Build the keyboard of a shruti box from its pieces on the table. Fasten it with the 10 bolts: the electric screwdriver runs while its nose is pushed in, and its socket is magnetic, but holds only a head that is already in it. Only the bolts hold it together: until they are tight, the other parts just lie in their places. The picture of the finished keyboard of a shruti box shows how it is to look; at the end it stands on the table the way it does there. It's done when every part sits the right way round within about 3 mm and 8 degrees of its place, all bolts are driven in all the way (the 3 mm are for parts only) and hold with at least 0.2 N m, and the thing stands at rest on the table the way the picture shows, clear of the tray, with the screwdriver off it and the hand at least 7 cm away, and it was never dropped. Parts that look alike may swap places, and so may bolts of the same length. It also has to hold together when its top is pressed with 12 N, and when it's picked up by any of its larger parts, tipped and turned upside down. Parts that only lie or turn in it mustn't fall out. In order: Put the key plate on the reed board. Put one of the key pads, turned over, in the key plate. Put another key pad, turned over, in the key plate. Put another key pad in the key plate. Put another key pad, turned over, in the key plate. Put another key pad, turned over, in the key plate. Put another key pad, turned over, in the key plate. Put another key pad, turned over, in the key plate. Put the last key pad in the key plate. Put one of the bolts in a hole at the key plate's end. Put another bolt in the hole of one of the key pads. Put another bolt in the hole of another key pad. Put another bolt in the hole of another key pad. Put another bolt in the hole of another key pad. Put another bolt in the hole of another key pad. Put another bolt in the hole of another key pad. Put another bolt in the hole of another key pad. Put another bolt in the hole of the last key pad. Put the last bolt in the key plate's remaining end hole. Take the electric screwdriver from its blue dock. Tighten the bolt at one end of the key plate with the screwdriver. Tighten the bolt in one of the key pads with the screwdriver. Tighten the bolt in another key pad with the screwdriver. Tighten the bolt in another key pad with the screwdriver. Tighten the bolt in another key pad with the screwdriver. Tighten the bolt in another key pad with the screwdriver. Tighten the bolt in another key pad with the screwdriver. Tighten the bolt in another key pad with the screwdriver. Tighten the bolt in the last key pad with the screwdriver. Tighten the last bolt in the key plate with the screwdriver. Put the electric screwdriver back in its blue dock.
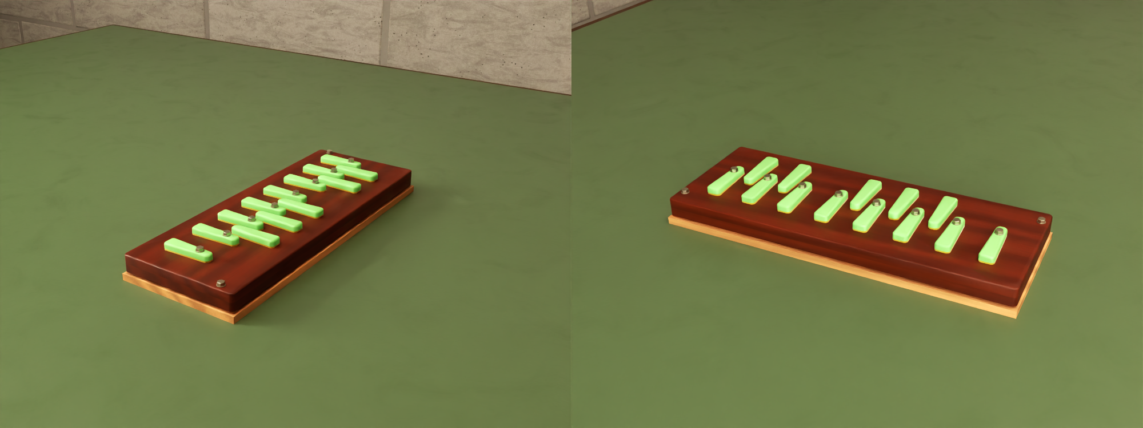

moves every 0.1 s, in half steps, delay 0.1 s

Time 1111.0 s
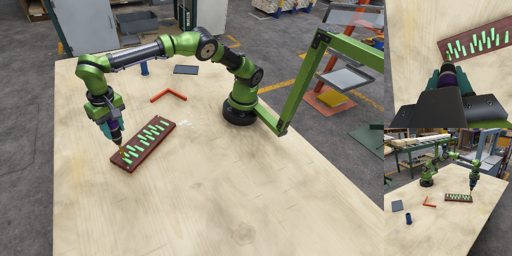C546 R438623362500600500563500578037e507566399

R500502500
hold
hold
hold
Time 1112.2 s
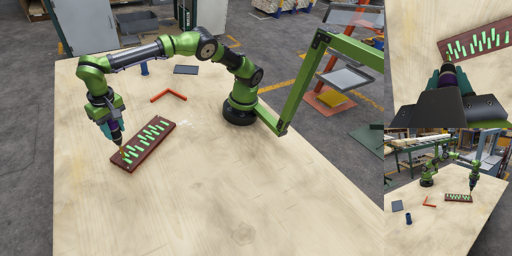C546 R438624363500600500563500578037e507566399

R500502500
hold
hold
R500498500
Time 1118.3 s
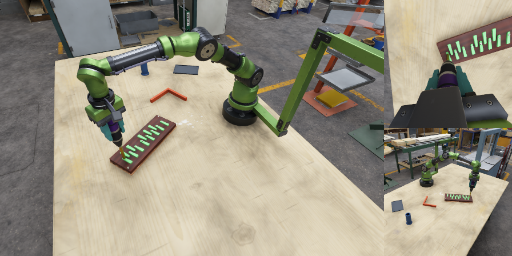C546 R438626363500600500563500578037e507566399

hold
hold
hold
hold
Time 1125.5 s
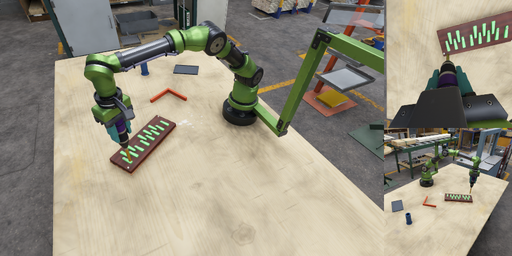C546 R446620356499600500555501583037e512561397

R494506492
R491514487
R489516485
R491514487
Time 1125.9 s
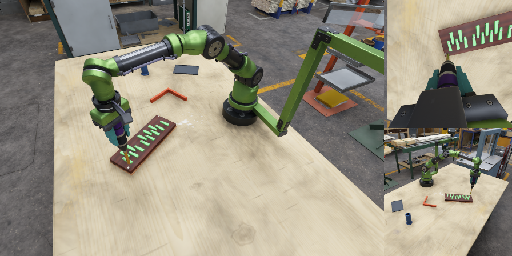C546 R444623354499600500555500583037e510565396

R494508492
R498504497
hold
hold
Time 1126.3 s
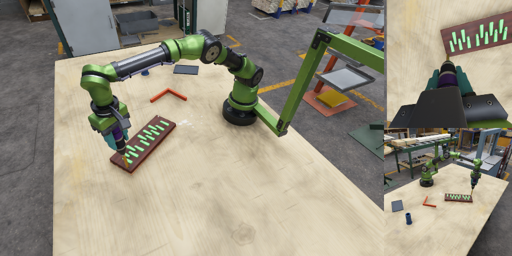C546 R443625353499600500555501583037e509566395

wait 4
R500498500
R502500499
R502502499
R500502500
R500502500
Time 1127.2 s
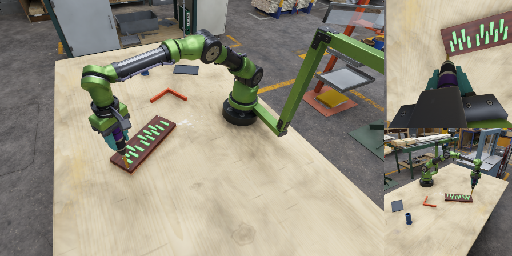C546 R443625353499600500555501583037e509566395

R500504500
hold
hold
hold
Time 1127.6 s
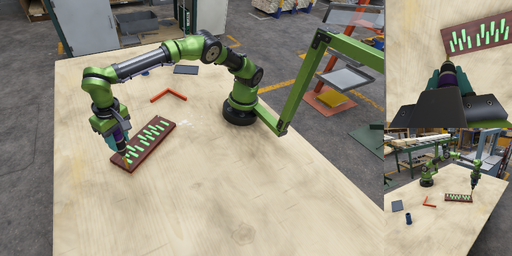C546 R443626353499600500555501583037e509566395

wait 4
R500502500
R500506500
hold
R500506500
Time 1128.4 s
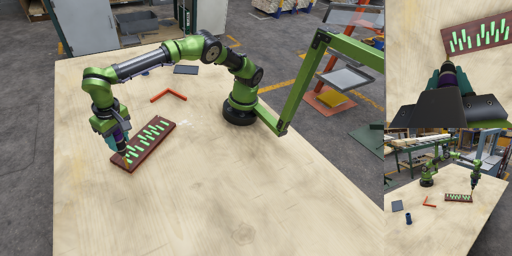C546 R443626353499600500555501583037e509566395

R500506500
hold
R500506500
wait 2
R500506500
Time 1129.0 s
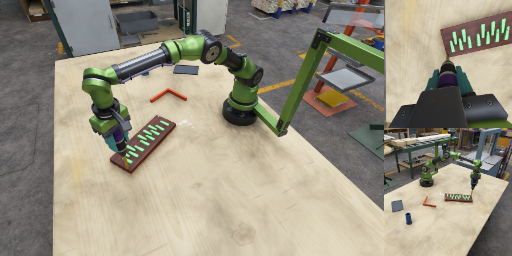C546 R443627353499600500555501583037e509566395

hold
hold
hold
R500506500
hold
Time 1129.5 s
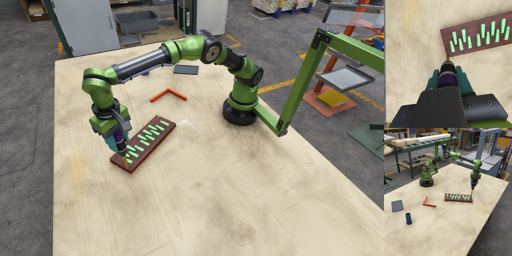C546 R443627353499600500555501583037e509566395

hold
R500508500
hold
hold
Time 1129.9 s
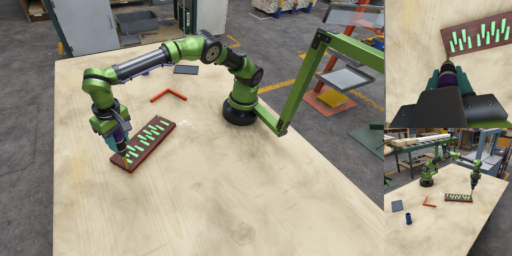C546 R443627353499600500555501583037e509566395

hold
hold
hold
hold
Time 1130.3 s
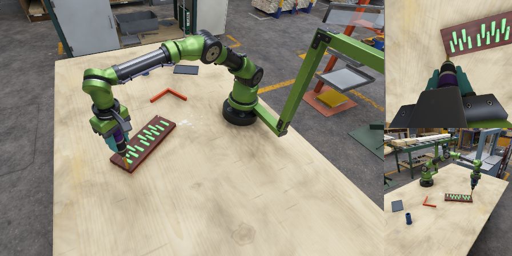C546 R443627353499600500555501583037e509566395

hold
hold
hold
R500508500
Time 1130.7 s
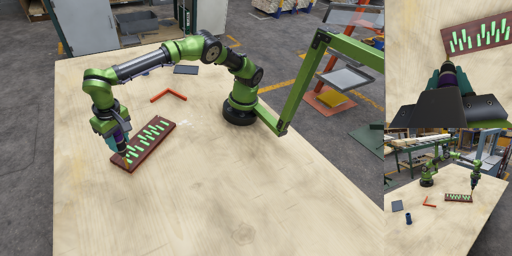C546 R443627353499600500555501583037e509566395

hold
hold
hold
hold
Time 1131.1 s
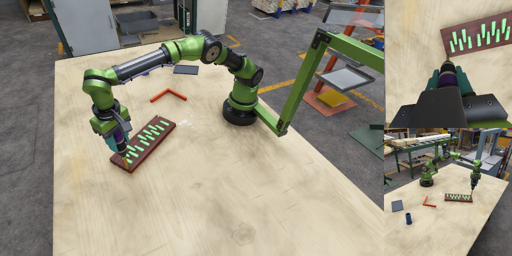C546 R443627353499600500555501583037e509566395

hold
hold
hold
hold
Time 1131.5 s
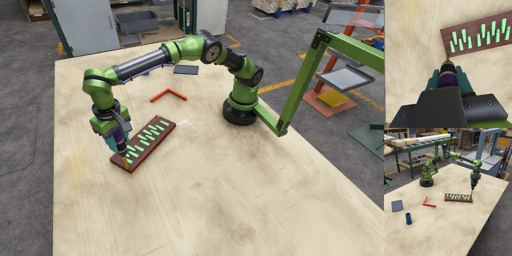C546 R443627353499600500555501583037e509566395

hold
R500508500
hold
hold
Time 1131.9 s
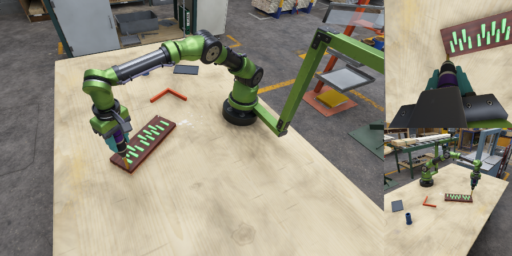C546 R443627353499600500555501583037e509566395

hold
hold
hold
hold
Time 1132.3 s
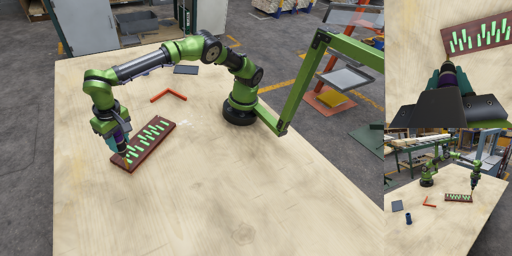C546 R443628353499600500555501583037e509566395

hold
hold
hold
hold
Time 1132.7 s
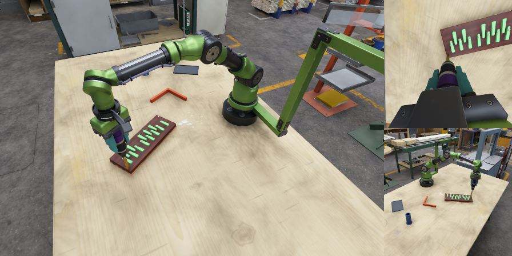C546 R443628353499600500555501583037e509566395

hold
hold
hold
hold
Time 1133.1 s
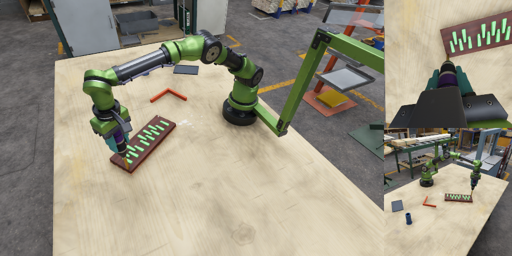C546 R443628353499600500555501583037e509566395

hold
hold
hold
hold
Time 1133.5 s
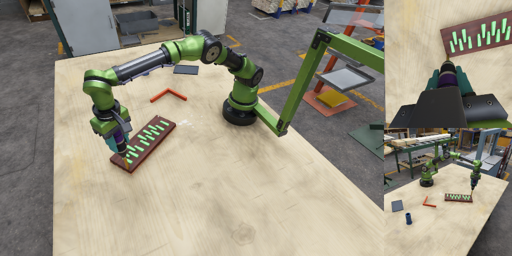C546 R443628353499600500555501583037e509566395

hold
hold
hold
hold
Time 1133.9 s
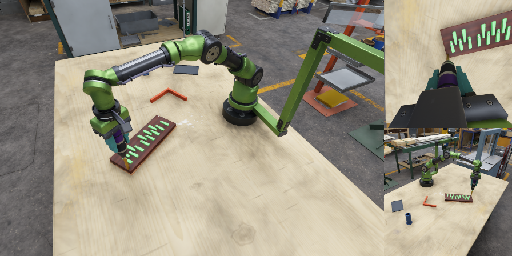C546 R443628353499600500556501583037e509566395

hold
hold
hold
R500506500
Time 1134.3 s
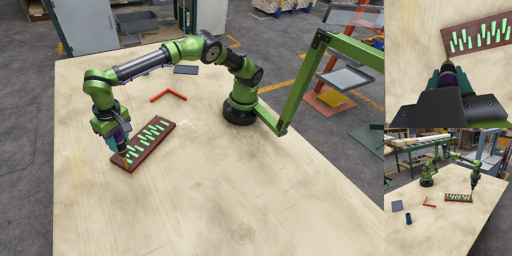C546 R443628353499600500556501583037e509566395

hold
hold
hold
hold
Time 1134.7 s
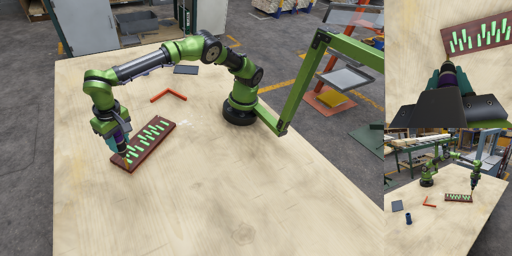C546 R443628353499600500555501583037e509566395

hold
hold
hold
hold
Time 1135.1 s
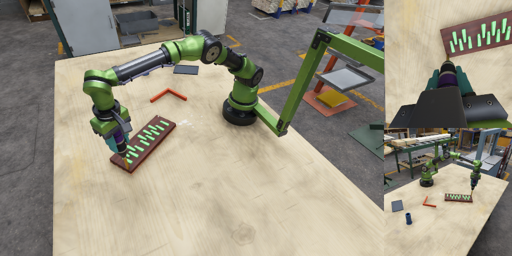C546 R443628353499600500555501583037e509566395

hold
R500506500
hold
hold
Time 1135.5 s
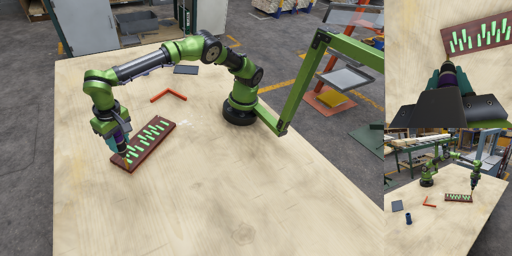C546 R443628353499600500556501583037e509566395

hold
hold
hold
hold
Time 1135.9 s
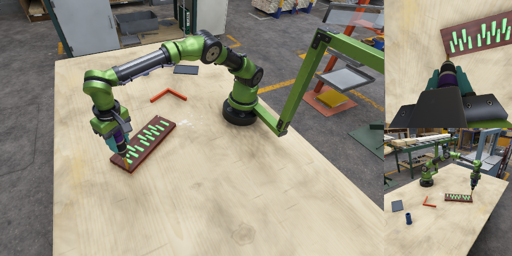C546 R443628353499600500555501583037e509566395

hold
hold
hold
hold
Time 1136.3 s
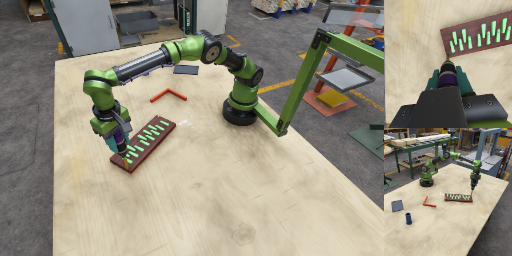C546 R443628353499600500556501583037e509566395

hold
R500506500
hold
hold
